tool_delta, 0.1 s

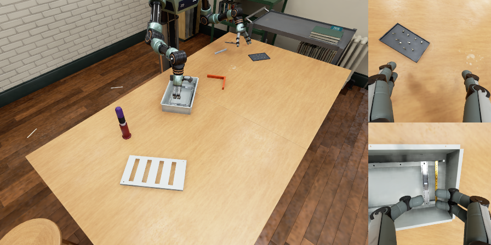R -42 799 979, -3 99 -15, -17 -15 -97, 20, tips 0 -19 129, 12 18 131, -12 17 131. L 465 784 1613, 27 80 -54, -76 -17 -63, 126, tips 0 75 145, 12 -74 147, -12 -74 147. Base. Camera 877, -1 72 69, 100 1 0

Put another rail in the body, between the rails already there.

Rt500501500i500500500m500500500 L497498499500499499483t500488500i500512500m500512500 B500500500
